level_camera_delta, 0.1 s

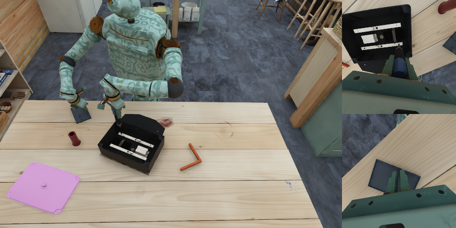R -517 1042 920, 13 95 30, 91 1 -42, 9. L -247 852 721, 0 100 -1, -73 1 68, 27. Base. Camera 1083, 3 76 65, 100 -4 0

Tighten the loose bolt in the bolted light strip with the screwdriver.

R500500500500500500501 L501504500500500500473
